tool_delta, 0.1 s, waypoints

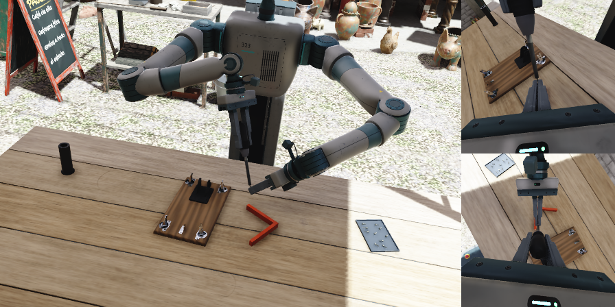R 100 747 1216, 22 90 -37, -75 -9 -65, 33. L 145 884 1149, -59 72 36, 64 16 75, 2. Base. Camera 982, 4 54 84, 100 -8 0

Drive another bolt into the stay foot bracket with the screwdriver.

R499501499499500498490 L499500500500499501498 B499500500
